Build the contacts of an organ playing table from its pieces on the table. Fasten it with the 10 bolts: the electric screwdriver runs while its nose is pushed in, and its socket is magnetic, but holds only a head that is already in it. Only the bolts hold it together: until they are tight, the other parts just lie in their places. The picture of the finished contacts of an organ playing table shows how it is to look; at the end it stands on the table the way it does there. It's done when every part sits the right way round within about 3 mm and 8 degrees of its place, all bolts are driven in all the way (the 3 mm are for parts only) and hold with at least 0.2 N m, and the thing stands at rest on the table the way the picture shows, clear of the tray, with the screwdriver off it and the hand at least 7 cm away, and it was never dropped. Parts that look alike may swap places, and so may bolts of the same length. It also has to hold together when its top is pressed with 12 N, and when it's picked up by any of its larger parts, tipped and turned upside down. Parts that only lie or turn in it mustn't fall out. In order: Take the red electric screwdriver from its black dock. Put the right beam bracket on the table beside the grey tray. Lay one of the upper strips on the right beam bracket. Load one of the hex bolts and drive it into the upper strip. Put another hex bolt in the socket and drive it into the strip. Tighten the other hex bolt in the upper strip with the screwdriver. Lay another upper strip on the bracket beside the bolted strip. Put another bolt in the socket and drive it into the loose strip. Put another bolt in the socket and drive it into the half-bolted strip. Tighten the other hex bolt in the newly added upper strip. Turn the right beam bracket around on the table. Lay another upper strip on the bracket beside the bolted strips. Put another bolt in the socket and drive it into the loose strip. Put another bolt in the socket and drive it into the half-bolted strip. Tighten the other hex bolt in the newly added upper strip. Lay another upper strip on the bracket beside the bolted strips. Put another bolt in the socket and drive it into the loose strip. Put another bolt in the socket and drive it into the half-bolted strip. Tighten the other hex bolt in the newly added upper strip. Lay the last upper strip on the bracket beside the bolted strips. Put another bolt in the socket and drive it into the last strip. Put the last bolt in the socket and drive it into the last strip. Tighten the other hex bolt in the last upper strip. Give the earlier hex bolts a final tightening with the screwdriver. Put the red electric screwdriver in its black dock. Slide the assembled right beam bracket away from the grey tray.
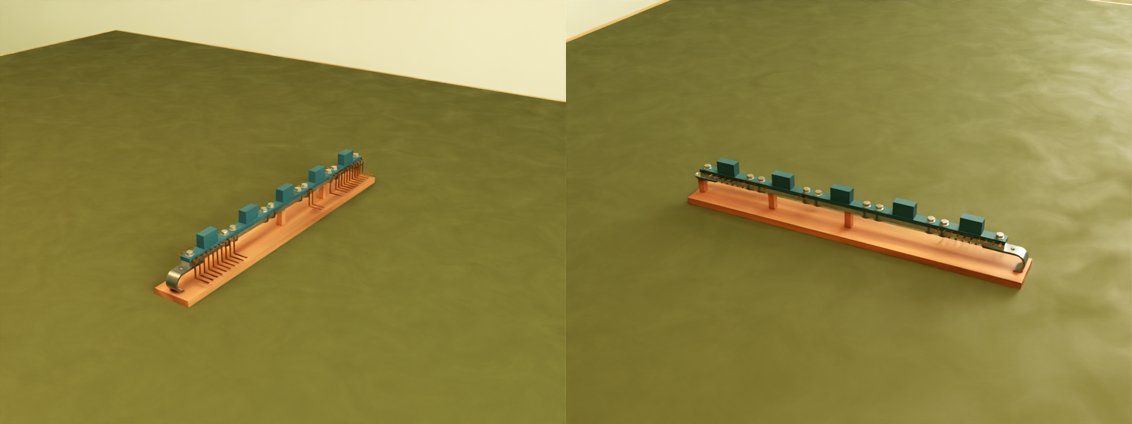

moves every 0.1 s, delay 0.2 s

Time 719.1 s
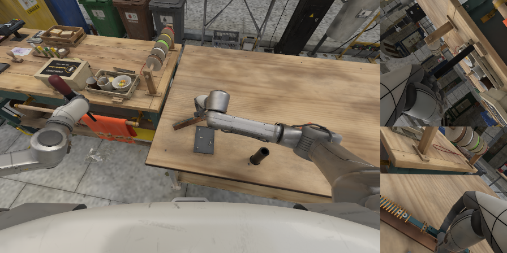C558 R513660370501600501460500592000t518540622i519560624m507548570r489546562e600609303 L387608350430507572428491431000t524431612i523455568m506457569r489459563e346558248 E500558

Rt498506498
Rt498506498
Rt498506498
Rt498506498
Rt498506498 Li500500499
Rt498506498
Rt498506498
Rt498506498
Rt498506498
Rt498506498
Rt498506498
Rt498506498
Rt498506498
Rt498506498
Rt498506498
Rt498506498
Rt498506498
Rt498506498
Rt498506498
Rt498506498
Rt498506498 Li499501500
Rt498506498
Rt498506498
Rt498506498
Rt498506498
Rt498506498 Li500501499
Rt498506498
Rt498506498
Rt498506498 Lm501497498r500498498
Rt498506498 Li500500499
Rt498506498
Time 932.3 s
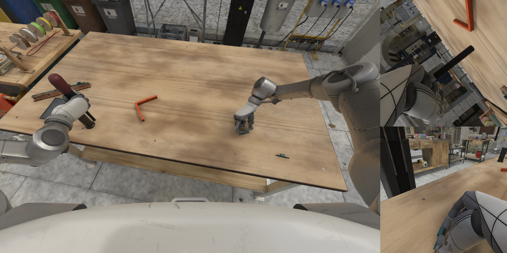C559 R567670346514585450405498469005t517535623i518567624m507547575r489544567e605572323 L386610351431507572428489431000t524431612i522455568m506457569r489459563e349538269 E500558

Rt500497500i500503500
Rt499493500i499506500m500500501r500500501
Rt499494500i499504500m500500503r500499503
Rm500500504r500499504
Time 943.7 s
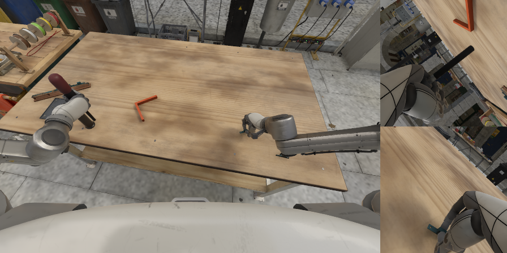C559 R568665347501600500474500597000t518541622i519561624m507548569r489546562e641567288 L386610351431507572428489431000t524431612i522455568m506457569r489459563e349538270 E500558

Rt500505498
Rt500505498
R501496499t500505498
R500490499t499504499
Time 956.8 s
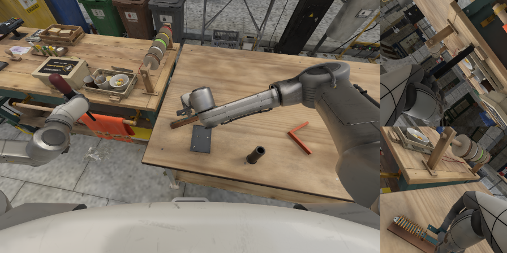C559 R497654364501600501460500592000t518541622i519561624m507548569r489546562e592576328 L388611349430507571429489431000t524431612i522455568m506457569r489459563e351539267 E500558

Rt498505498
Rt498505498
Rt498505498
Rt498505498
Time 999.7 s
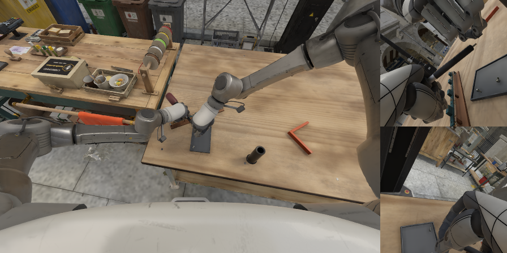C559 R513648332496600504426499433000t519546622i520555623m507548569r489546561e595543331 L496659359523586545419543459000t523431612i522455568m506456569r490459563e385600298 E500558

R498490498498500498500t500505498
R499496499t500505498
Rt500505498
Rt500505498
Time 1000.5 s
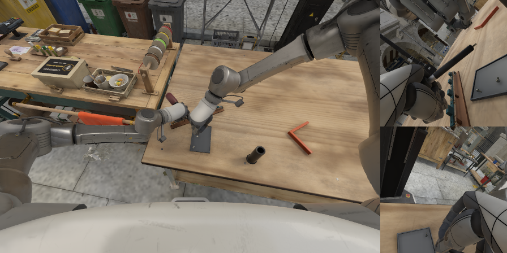C559 R511643331499600500426499433000t519546622i520555623m507548568r489547560e592538332 L496659359523586545419543459000t523431612i522455568m506457569r489459563e385600298 E500558

Rt500505498 Li499501499
Rt500505498
Rt500505498
Rt500505498
Rt500505498 Li500500499
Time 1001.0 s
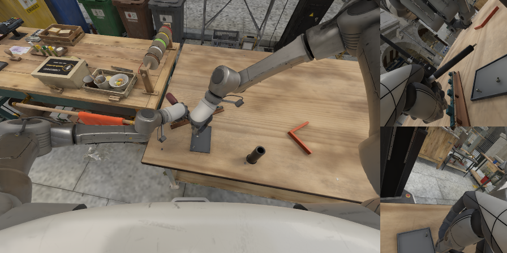C559 R511643331499600500426499433000t519546622i520555623m507548568r489547560e592538332 L496659359523586545419543459000t523432612i522455568m506457569r489459563e385600298 E500558

Rt500505498
Rt500505498
Rt500505498
Rt500505498 Lm500492496r499498498
Rt500505498
Rt500505498
Rt500505498
Rt500505498
Rt500505498 Lm499493496r500498497
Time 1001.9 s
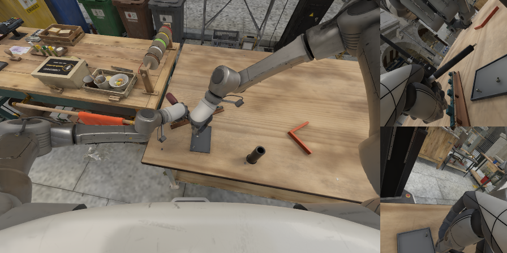C559 R511643331499600500426499433000t519546622i520555623m507548568r489547560e592538332 L496659359523586545419543459000t523432612i522455568m506456569r489459563e385600298 E500558

Rt500505498
Rt500505498
Rt500505498
Rt500505498
Rt500505498
Rt500505498 Lm500493495r501498497
Rt500505498
Rt500505498
Rt500505498
Rt500505498
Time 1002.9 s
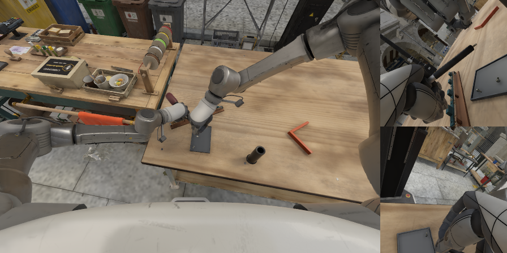C559 R511643331499600500426499433000t519546622i520555623m507548568r489547560e592538332 L496659359523586545419543459000t523432612i522455568m506457569r490459563e385600298 E500558

Rt500505498 Lm500493496
R502499504t500502499i500498498m500500501r500500501 Lr499499497
R504501512498500499500t498492501i499508500m499499505r500498505
R506503524496501497500t497481501i498518500m499499510r500499506 Li500499499
R508506536495502495500t497480501i498519500r500497508
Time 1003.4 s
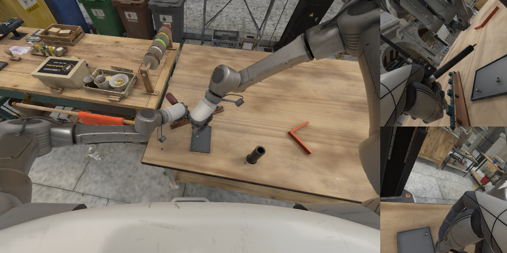C559 R512643333499600500426499433000t519546621i520556623m507548569r489547561e592538332 L496659359523586545419543459000t523432612i522455568m506457569r489459563e385600299 E500558

R509508541494508495500t498485500i498514500m500500506r500498507
R510508540495517496500r500499505 Lr500498498
R510507534496525497500m500500502e503510499
R509506527497531498500 Le501499501
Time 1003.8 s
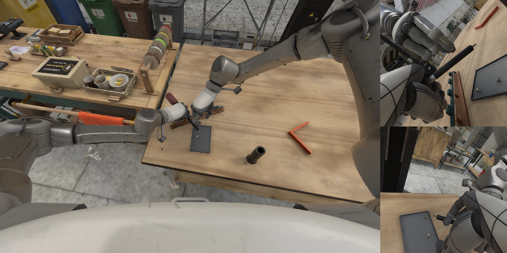C559 R515646348505599491420498440019t516526622i517575623m507547578r489543570e588543334 L496659359523586545419543459000t523431612i522455568m506457569r489459563e385600298 E500558

R507505522498535499500 L498494501501500501500
R506505519498536499500 L495488506502500502500
R507506515498536500500 L492482512506499506500i500500499
R506505514499536500500 L489471519512499511500e499467523
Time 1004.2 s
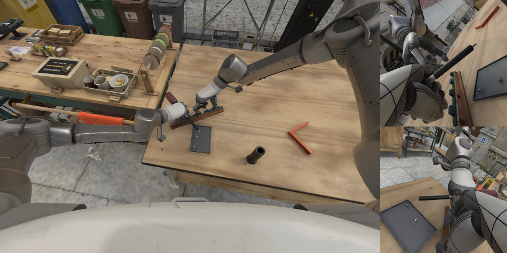C559 R518649360502599483402499483021t515525622i517576623m507547580r489544571e592546332 L495658360522586546419542459000t523431612i522455568m506456569r489459563e384599298 E500558

R506505514499536501500 L489464521517499517500m501493495
R506506512499536501500 L492460520522498521500
R505506511499536501500 L497461517525497524500
R504506510499537501500 L501465513526497526500m500493495e525474529
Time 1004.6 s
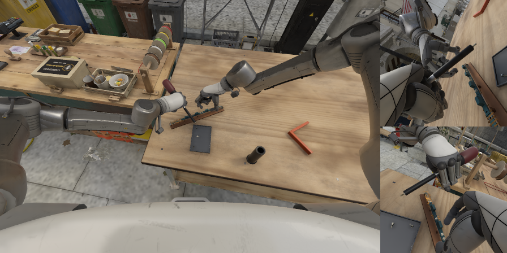C559 R520651367492598481406499535021t515525622i517576623m507547580r489544571e601547329 L490645369506578563412534466000t523431612i522455568m506457569r489459563e384586306 E500558

R504508509500536502500 L506472510526497527500
R504510508500533502500 L510479507526497527500
R503511506500527501500 L513489504525497526500m499493496e541504521
R502509503500519500500 L514500503522497524500
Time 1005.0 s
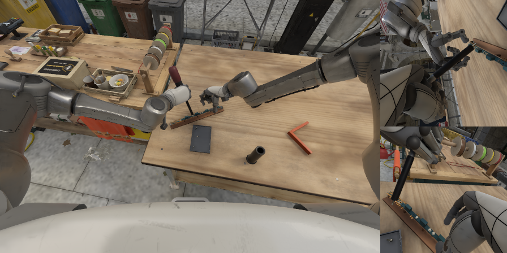C559 R522655372481597486437499578021t515525622i517576623m507547580r489544571e607551326 L489632377480545587405511472000t523431612i522455568m507457569r489459563e392576318 E500558

R501507501501511500500 L511509502517497518500
R499506499 L507516502510498511500r500499497
R498506498 L504515501505499505500e515511502
R499506499 L501510499
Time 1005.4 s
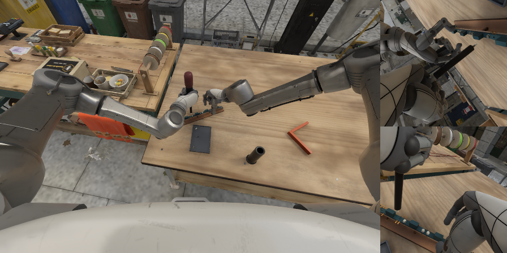C557 R524656381477597490457499590021t515525622i517576623m507547580r489544571e610554331 L494628386467510594406491468000t523431612i522455568m506457569r489459563e410576330 E500558

R500506499e496506501 L500505498
R499506499 L500503498i500501500
R499504499
hold
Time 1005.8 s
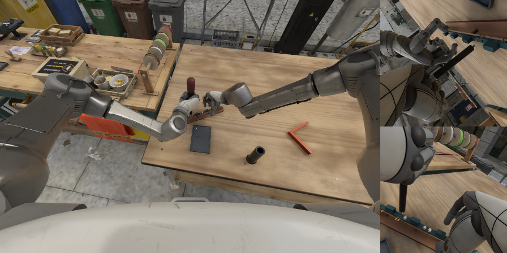C559 R522663374478597491458499591021t515525622i517576623m507547580r489544571e608561324 L493636380467506594406489467000t523431612i522455568m506457569r489459563e412584324 E500558

L499498499
hold
hold
Li499500499r500498498
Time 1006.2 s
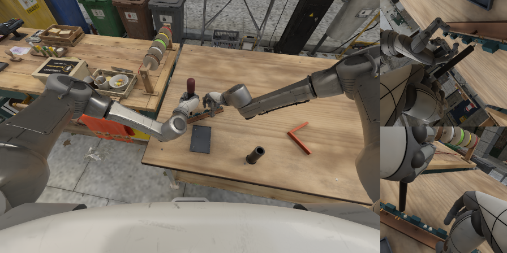C557 R524660381478597491457499590021t515525622i517576623m507547580r489544571e609558330 L495633386466506594406489467000t523431612i523455569m506457569r489459563e414580330 E500558

hold
L500498499499500499500
hold
L500499499499500500500
Lr499499498
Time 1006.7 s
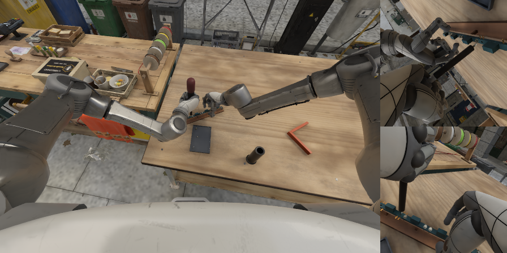C557 R524660381478597491457499590021t515525622i517576623m507547580r489544571e609558330 L495633386466507594406489467000t523431612i522455568m506457569r489459563e414580330 E500558

Li500500499
hold
hold
hold
hold
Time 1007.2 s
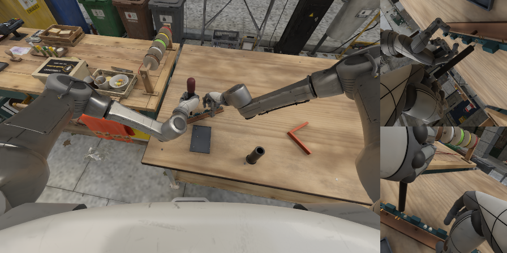C557 R524660381478597491457499590021t515525622i517576623m507547580r489544571e609558330 L495633387466507594406489467000t523431612i522455568m506457569r489459563e414580330 E500558

hold
Lr500498498
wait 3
Lr501499497
hold
Li500500499
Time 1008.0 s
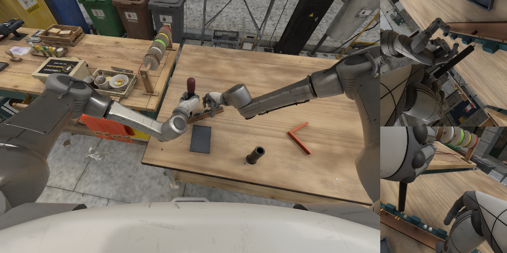C559 R522664374478597491458499591021t515525622i517576623m507547580r489544571e607563324 L493637381467507594406489468000t523431612i522455568m506457569r489459563e412584324 E500558

hold
hold
hold
Lr499498498
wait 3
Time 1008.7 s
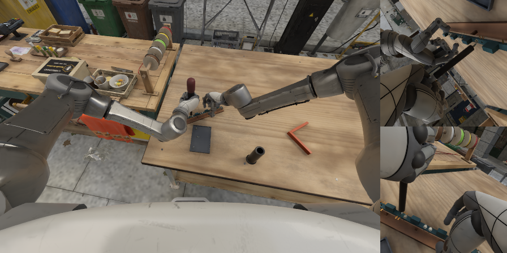C559 R522664374478597491458499591021t515525622i517576623m507547580r489544571e607563324 L493637381467507594406489468000t523431612i522455568m506457569r489459563e412584324 E500558

hold
hold
hold
hold
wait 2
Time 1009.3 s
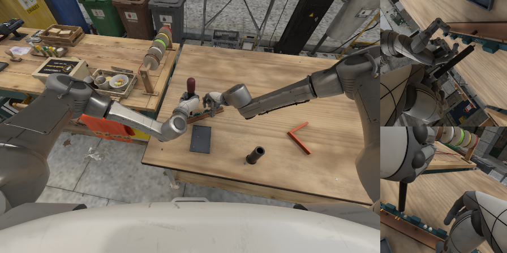C559 R522664374478597491458499591021t515525622i517576623m507547580r489544571e607563324 L493637381467507594406489468000t523431612i522455568m506457569r489459563e412584324 E500558

hold
hold
hold
hold
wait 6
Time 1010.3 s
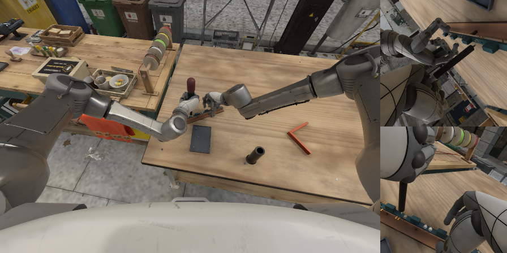C559 R522664374478597491458499591021t515525622i517576623m507547580r489544571e607563324 L493637381467507594406489468000t523431612i522455568m506457569r489459563e412584324 E500558

Lr500499497
hold
hold
hold
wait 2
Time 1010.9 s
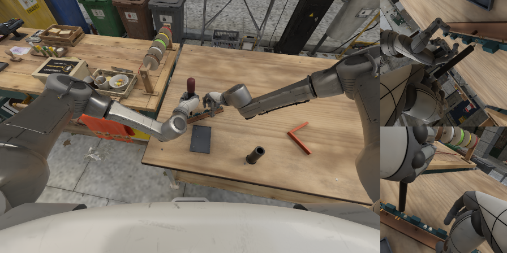C559 R522664374478597491458499591021t515525622i517576623m507547580r489544571e607563324 L493637381467507594406489468000t523431612i522455568m506457569r489460563e412584324 E500558

hold
hold
hold
Lr500498498
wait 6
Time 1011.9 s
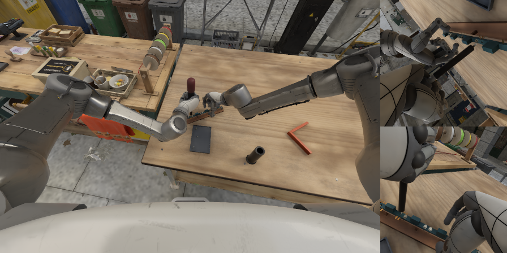C559 R522664374478597491458499591021t515525622i517576623m507547580r489544571e607563324 L493637381467507594406489468000t523431612i522455568m506457569r489459563e412584324 E500558

hold
hold
hold
hold
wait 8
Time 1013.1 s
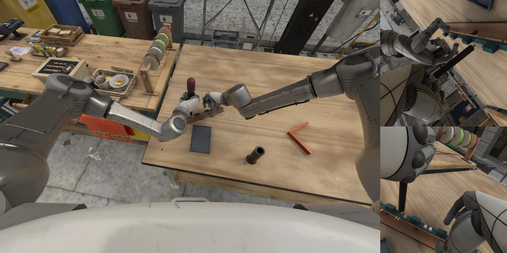C559 R522664374478597491458499591021t515525622i517576623m507547580r489544571e607563324 L493637381467507594406489468000t523431612i522455568m506457569r489459563e412584324 E500558

hold
hold
hold
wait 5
L499499498500500500500
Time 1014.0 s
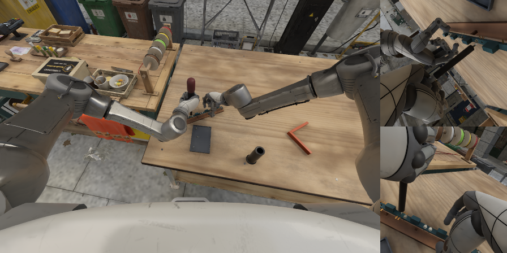C559 R522664374478597491458499591021t515525622i517576623m507547580r489544571e607563324 L493637381467507594406489468000t523431612i522455568m506457569r489459563e412584324 E500558

hold
L499500498
L499501498i499500498
L498501499
L498500499
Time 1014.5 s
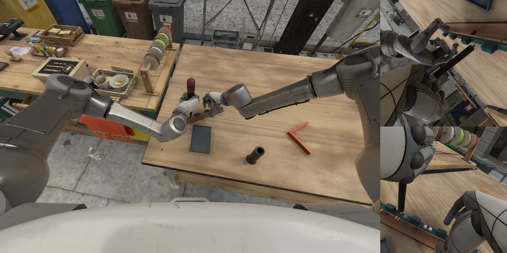C559 R522664374478597491458499591021t515525622i517576623m507547580r489544571e607563324 L493637380467507594406488468000t523431612i522455568m506457569r489459563e412585324 E500558

L499501499
hold
L499499498i500500499
hold
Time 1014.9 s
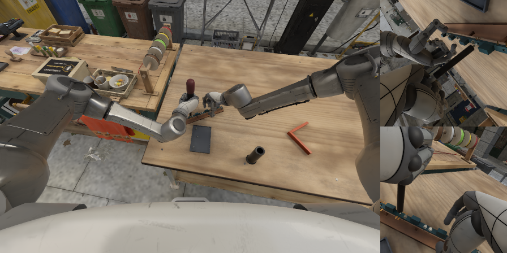C559 R522664374478597491458499591021t515525622i517576623m507547580r489544571e607563324 L493639380467507594406488468000t523432612i522455568m506457569r489459563e412585324 E500558

hold
L500499499
hold
hold
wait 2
